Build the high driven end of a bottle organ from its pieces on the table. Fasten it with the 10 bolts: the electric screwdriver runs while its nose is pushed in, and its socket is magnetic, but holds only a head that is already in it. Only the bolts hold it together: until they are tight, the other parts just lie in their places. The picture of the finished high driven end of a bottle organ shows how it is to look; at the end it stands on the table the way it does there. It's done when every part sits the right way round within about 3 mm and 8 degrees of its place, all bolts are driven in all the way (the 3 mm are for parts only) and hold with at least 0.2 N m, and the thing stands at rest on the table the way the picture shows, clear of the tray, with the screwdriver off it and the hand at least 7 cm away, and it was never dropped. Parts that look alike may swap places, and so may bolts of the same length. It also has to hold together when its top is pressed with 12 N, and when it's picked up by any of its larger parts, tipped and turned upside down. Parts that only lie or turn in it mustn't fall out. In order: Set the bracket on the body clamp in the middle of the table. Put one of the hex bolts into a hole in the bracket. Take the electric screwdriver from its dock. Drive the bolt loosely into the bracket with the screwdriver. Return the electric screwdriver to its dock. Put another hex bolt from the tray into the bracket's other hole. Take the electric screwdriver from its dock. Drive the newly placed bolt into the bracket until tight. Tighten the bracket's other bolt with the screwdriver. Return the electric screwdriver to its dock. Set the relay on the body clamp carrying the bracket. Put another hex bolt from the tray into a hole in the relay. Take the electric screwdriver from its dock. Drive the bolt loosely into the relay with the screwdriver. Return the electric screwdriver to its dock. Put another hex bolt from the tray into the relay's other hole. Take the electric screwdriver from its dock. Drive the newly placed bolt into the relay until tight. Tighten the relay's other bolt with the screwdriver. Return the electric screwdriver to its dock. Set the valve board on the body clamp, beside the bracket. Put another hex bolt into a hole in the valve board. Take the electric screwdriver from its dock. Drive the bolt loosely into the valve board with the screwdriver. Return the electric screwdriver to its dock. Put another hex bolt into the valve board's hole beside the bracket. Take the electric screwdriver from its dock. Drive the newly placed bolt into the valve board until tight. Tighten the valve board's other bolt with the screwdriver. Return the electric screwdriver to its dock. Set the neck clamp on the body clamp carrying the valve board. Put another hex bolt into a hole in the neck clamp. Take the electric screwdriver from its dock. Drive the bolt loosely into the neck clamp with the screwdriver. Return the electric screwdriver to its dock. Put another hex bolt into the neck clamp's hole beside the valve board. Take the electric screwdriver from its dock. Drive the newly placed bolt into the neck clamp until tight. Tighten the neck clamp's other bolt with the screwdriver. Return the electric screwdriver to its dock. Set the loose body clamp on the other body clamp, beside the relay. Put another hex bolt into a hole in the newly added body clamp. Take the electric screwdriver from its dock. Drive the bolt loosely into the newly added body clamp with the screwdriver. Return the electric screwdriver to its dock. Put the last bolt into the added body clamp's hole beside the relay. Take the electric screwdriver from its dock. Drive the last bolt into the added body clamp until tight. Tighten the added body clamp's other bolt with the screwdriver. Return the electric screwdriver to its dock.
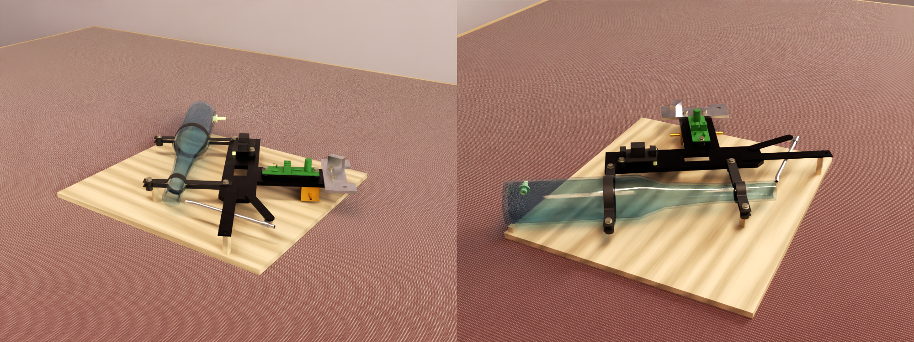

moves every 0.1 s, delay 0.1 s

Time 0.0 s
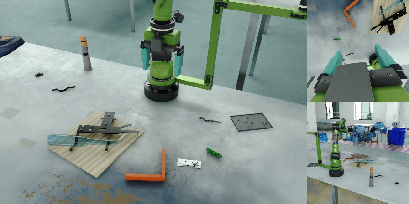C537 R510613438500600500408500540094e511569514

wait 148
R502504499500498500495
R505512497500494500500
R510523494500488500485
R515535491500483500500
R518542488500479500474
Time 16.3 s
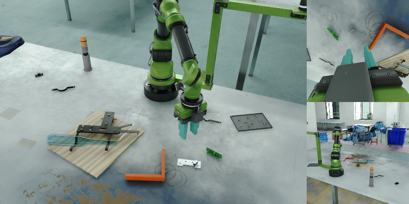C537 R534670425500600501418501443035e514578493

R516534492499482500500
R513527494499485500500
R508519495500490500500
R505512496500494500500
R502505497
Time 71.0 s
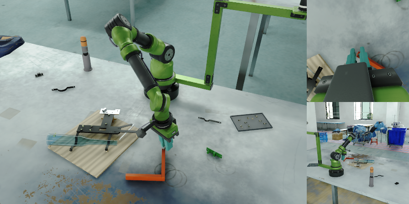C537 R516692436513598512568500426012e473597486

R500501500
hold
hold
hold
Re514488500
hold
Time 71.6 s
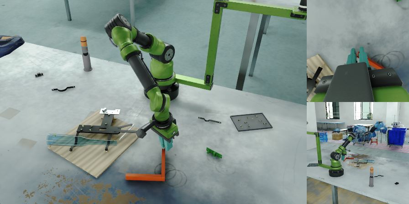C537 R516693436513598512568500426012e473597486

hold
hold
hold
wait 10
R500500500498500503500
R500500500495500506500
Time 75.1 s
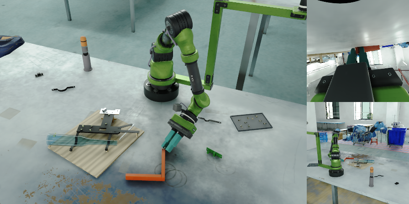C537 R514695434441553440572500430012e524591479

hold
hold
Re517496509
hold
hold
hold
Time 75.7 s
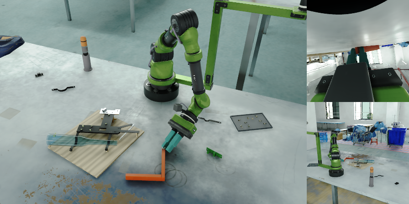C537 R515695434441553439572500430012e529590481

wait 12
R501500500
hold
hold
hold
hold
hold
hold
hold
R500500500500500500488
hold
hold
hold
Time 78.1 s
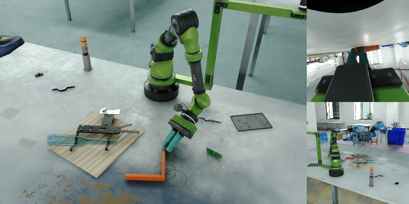C537 R515695434441553439572500430011e529590481

hold
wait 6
Re510498505
hold
hold
hold
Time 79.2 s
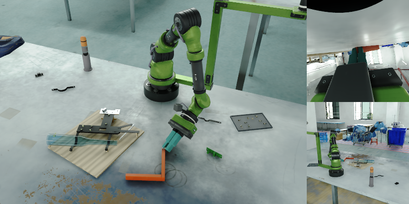C537 R515695434441553439572500430006e532590482

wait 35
R500497500
R500489500
R498481500500500499500
R492478502500502495500
R483478505499504489500
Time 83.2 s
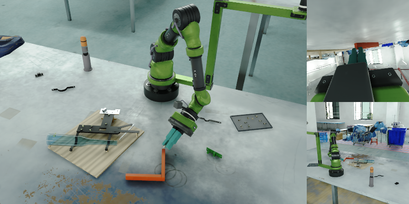C537 R514691434441553439572500430006e530586485

R471477509498507482500
R462477513497510477500
R459480516498512474500
R461485517499513474500
R467490517500512477500
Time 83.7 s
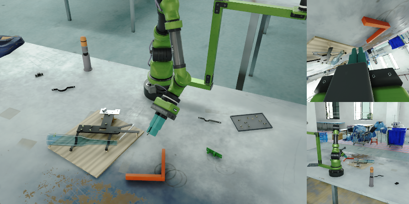C537 R501680439452568444559479422006e513571508

R472493516500510481500
R476495515500509483500
R482497512501508487500
R488498508501506491500
R491499508501505493500
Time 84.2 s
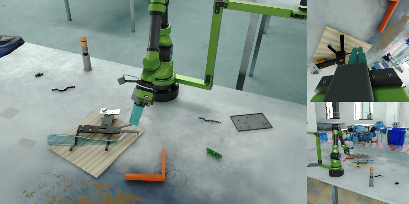C537 R484675447471584453529461413006e510567523

R491499508501505493500
R490499508501504493500
R490499508501504493500
R490499508501504493500
R489499510502506491500
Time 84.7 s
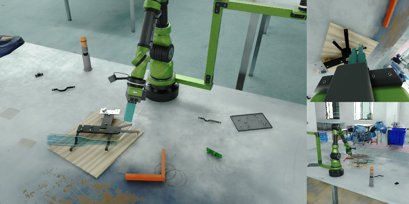C537 R479674451479588457516459410006e509567526

R484499516503510487500
R480500521504512482500
R476501526505515479500
R473503533507518476500
R473507539509520475500
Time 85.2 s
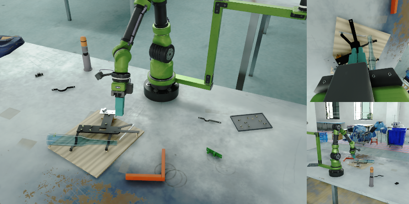C537 R469674461496594465487465407006e506567526

R476513541511520476500
R481516537511518479500
R486517528509514484500
R491516518506509490500
R495514508504504495500
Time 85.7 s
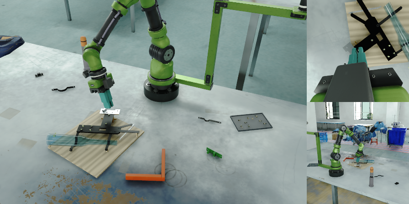C537 R457680479525594479448494415006e491571518

R498510502
hold
hold
hold
hold
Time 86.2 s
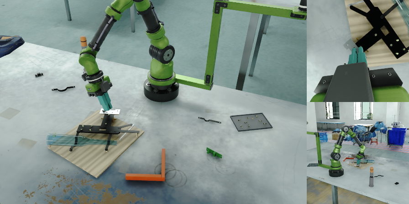C537 R456685481528594481445500417006e487573515

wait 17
R500502500500501499500
R500505499
R500506499
hold
hold
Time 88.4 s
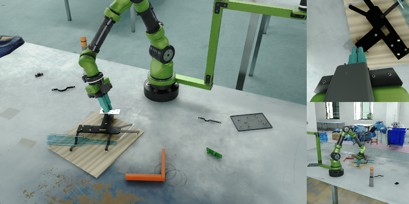C537 R456687481529594481444500417006e486574514

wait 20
R500501500
R500502500
R500502500
R500502500
hold
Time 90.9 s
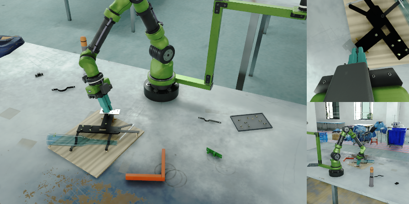C537 R456687481529594481444500417006e485574514

R500502500
R500502500
R500502500
R500502500
R500502500
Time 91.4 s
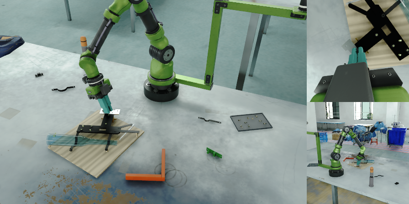C537 R456688481529594481444500417006e485574514

hold
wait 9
Re494500511
hold
R500501501
R500501501
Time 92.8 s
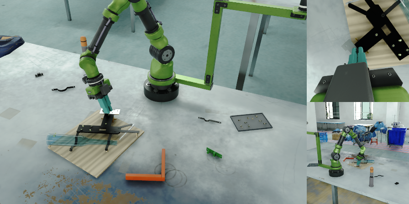C537 R456688481529594481444500417006e483574516

R499501501
hold
R499501500
R500501499
hold
hold
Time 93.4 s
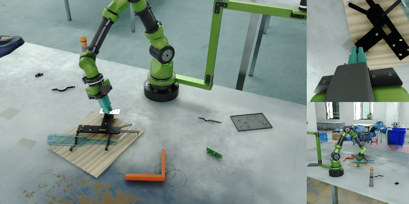C537 R456688481529594481444501417006e483574516

R501501499
hold
R501501500499500500500
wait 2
R501501501
hold
R500501500
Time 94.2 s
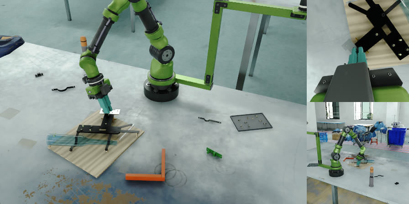C537 R456688481529594480444499417006e483574517

hold
hold
hold
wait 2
Re496500507
hold
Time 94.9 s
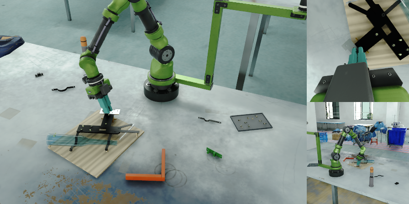C537 R456688481529594480444500417006e483574516

R501501499
R501502498
hold
hold
R500502498
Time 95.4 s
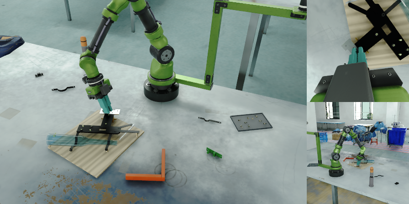C537 R456688481529594481444500417006e482574518

R500502499
hold
R500502500
R500502501
R501502501
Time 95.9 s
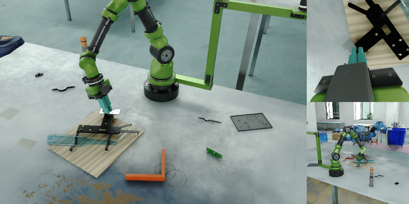C537 R456688481529594480444500417006e482574518

hold
R502502501
R502502500
hold
hold
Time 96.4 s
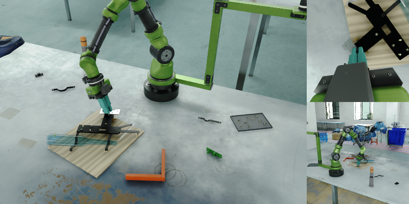C537 R456688481528594480444499417006e482574518

hold
R501502500
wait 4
Re496501505
hold
R501502499
R502502499
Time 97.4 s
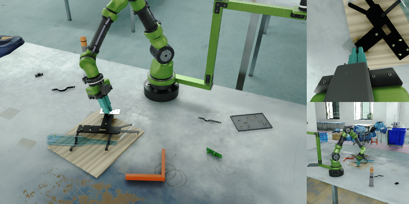C537 R456688481529594480444499417006e481574520

R503502499
hold
R503502500
R502502500
hold
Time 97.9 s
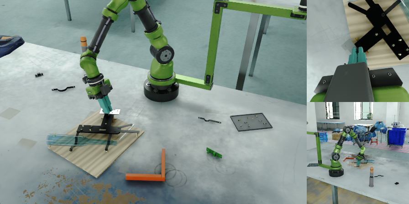C537 R456688481528594480444499417006e481574520

R501502500
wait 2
R500502499
R501502498
hold
R502502498
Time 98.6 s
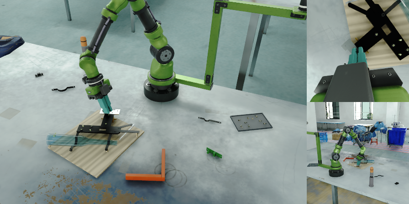C537 R456688481529594480444500417006e481574519

hold
R502502499
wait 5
Re496501504
R502502500500500500514
R501501500500500500503
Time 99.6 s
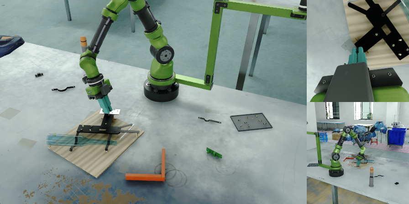C537 R456688481528594480444500417006e481574520

R501500500
R500500500
R500499500
hold
R500499500500501500503
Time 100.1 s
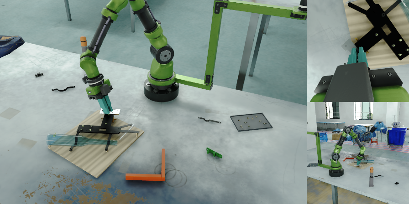C537 R456688481528594481444500417008e481574521

hold
hold
hold
hold
hold
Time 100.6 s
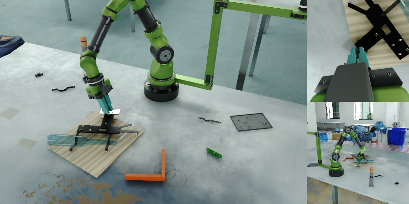C537 R456688481528594480443500418011e481574521

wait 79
R500493500
R499485501500501500503
R495480507502507500500
R491478514505514500508
R484475523508522500500
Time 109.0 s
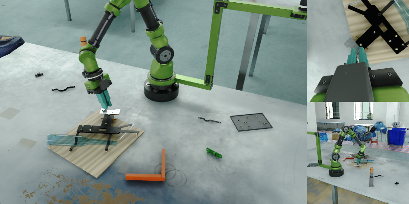C537 R454682483527594480438501422016e485572522

R478473531511529500506
R476473535511533500500
R476474536511534501505
R477476537510534501500
R478478539510535502506
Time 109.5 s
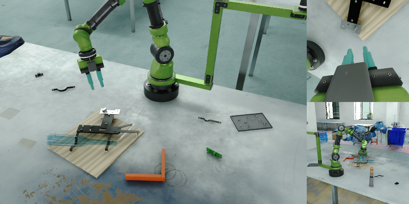C537 R442667500516598486406511468030e495569528

R479479540509536502500
R480479541508536503505
R480480543507536504500
R481481545506536504506
R482483546505536505500
